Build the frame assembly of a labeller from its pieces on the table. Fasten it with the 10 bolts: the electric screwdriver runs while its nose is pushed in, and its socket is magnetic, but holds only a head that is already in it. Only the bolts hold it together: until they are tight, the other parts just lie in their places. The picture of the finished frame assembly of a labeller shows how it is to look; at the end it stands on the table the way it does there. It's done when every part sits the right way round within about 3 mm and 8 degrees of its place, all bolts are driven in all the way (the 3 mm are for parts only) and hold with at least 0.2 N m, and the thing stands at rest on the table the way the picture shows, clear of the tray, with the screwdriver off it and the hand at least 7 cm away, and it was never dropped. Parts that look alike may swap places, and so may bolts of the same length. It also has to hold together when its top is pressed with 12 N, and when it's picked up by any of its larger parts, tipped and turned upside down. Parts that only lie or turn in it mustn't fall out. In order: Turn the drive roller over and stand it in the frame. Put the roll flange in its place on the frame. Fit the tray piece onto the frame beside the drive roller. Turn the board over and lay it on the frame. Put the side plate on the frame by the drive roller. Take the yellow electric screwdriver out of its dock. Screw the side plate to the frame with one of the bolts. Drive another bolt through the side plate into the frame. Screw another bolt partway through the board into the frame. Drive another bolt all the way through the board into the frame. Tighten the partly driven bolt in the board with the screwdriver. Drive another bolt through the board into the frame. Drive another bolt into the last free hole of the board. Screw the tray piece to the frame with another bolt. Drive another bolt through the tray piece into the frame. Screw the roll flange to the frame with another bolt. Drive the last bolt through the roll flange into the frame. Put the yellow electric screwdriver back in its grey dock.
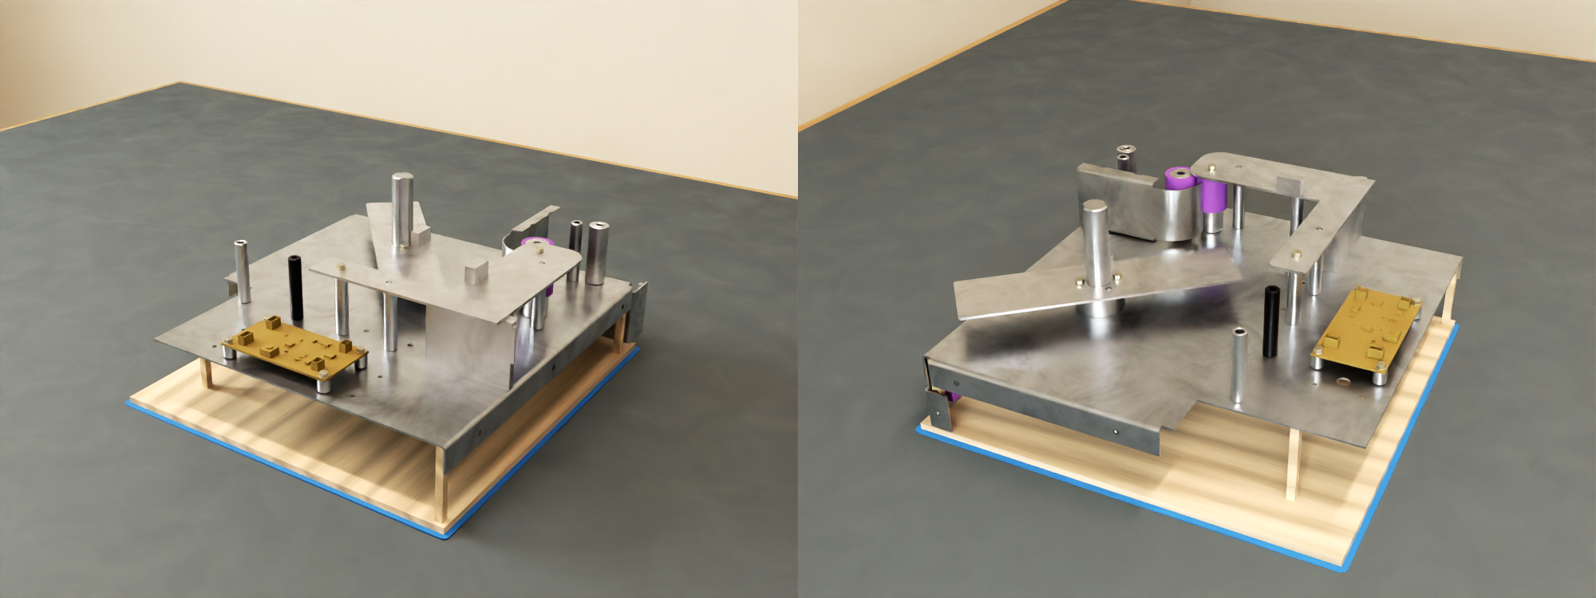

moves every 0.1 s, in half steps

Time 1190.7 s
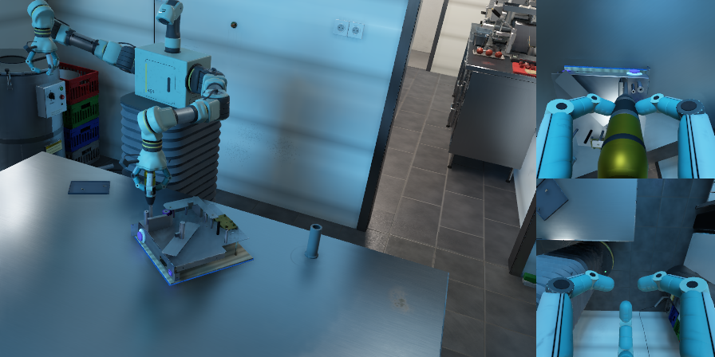C527 R294670762501600500435500576036t500474633i523513633m478513633e278640823 L430707608499600493408502540029t500523630i520488629m481492628e473651667

hold
hold
hold
hold
hold
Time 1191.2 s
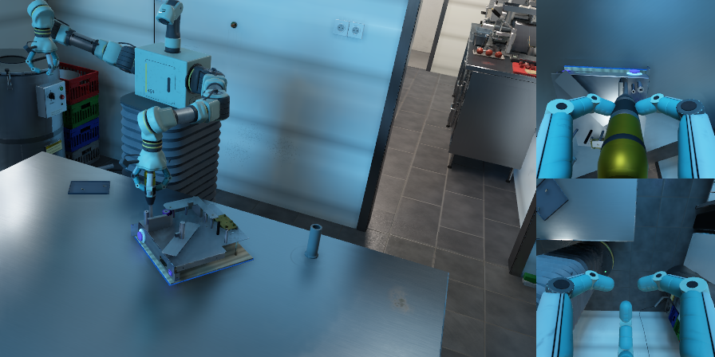C527 R294670762501600500435500576036t500474633i523513633m478513633e278640823 L430707608499600493408502540029t500523630i520488629m481491628e473651667

hold
L507536501
Li481516486
Le491488500
hold
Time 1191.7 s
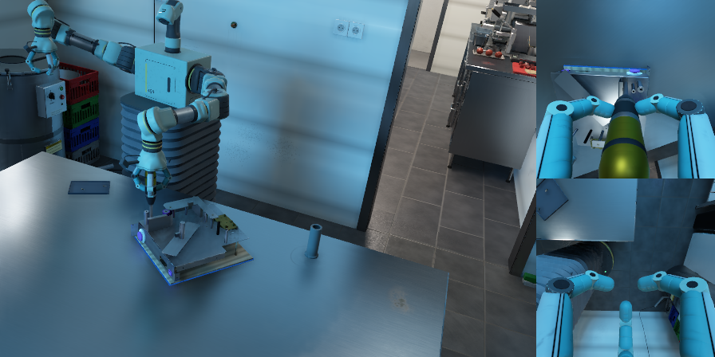C527 R294670762501600500435500576036t500474633i523513633m478513633e278640823 L430708608500600494408502540029t500522630i518486629m479493628e472650667

hold
hold
hold
hold
hold
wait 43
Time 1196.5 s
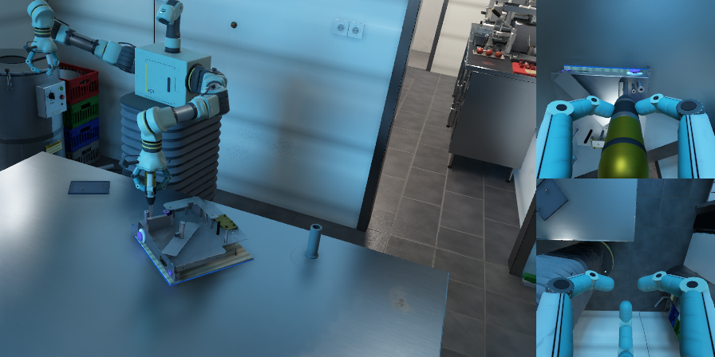C527 R294670762501600500435500576036t500474633i523513633m478513633e278640823 L430708608500600494408502540029t500522630i518486629m479493628e472648668

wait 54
L507532501
L507526501
L507516501
L508506503
L506494503m521507488
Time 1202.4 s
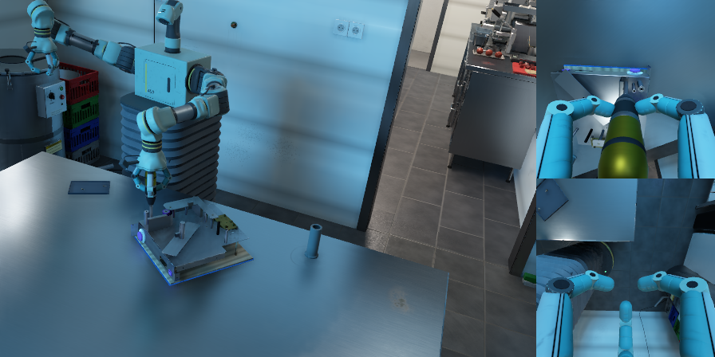C527 R294670761501600500435500576036t500474633i523513633m478513633e278640823 L430707607500600494408503540028t500522631i518487630m479493629e472647668

L505480506i479515485
L502460508
L499442512m521508486
L494414514500502500500i479515483m521508484
L487406523500508500500i478515482
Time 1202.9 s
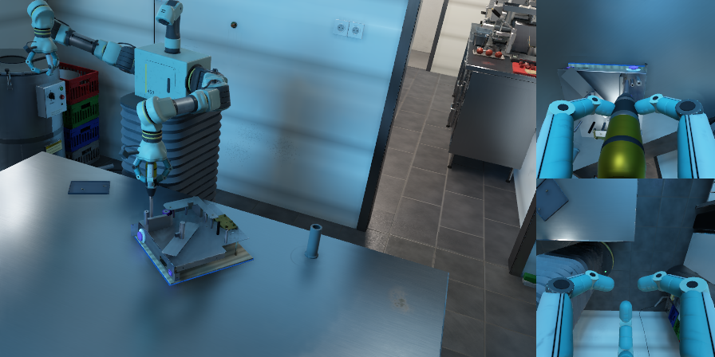C527 R295670761500600500435500576036t500474633i523513633m478513633e278640824 L430698609501600495409503541028t500522632i518487631m480493631e472642669

L469420536500520500500
L448444552502534499500
L428476569504546498500
L416496580504554498500
L410512588504558500500
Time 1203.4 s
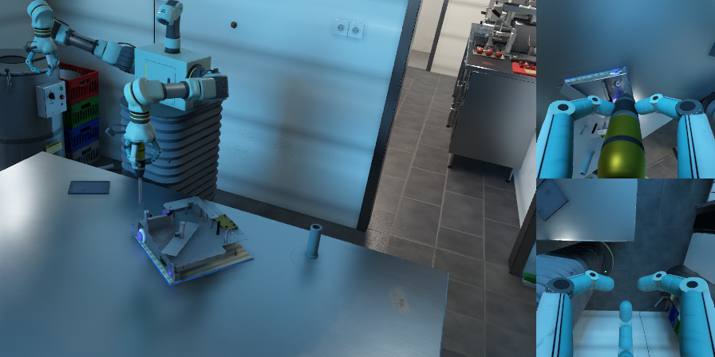C527 R294670761501600500435500576036t500474633i523513633m478513633e278640824 L417690621500600496424503565028t500522632i518487631m480493631e470635670

L409520589503560501500
L410528588504560500500
L410534588504560500500m521509484
L412534587503558501500
L412534587504558503500
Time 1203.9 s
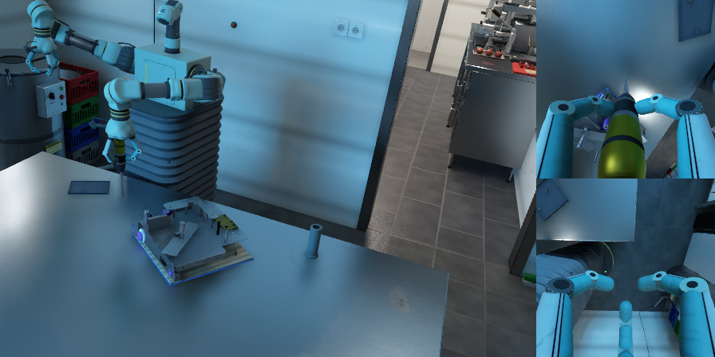C527 R294670761501600500435500576036t500474633i523513633m478513633e278640824 L399696637500600499455501589028t500522632i518487631m480493631e463636669

L413532588504558503500
L411534589504558503500
L410532590504558503500
L409534589504558503500
L410534588504558503500
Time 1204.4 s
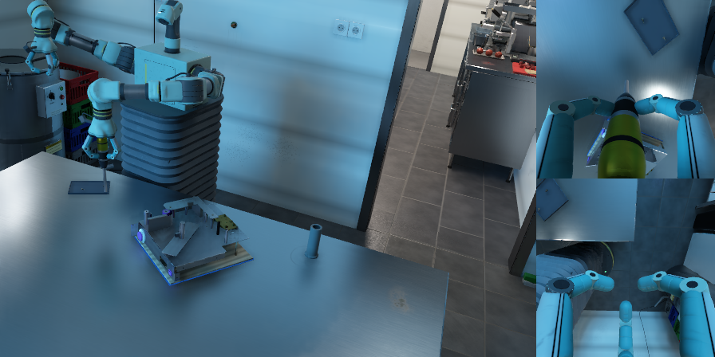C527 R294670761501600500435500576036t500474633i523513633m478513633e278640824 L378705657499600502500498600028t500522632i518487631m480493631e450640669

L410532588502558504500
L412532587502558504500
L412532587502558504500
L418532584502556504500
L423528577502552504500
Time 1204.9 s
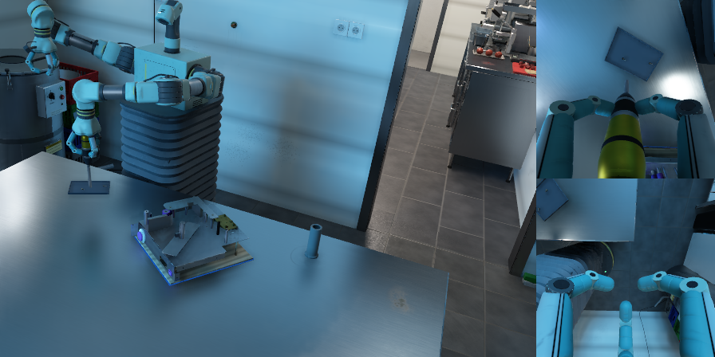C527 R294670762501600500435500576036t500474633i523513633m478513633e278640824 L359712675498600504541497591028t500522632i518487631m480493631e432644672

L441520560502542504500
L461514541502530504500
L480504522
L494500510
hold
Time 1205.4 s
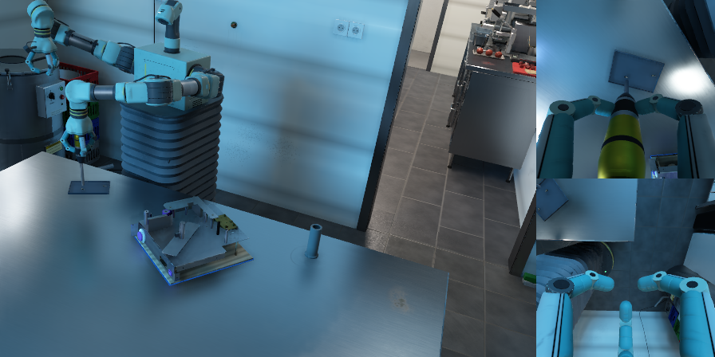C527 R294670761501600500435500576036t500474633i523513633m478513633e278640823 L351715682497600505556497583028t500522632i518487631m480493631e423646676

Li478514481m521510483
Lt500485491
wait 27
Lt500485491i478514481
hold
hold
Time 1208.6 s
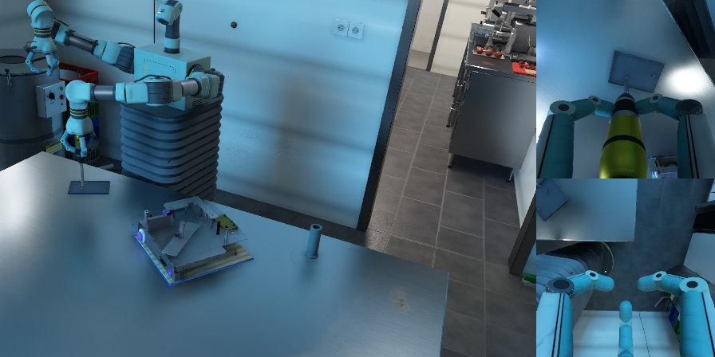C527 R294670761501600500435500576036t500474633i523513633m478513633e278640823 L351716682497600505556497583028t500522632i517487631m479493631e423646675

Lm521510482
hold
hold
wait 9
Le497514499
Le498526496
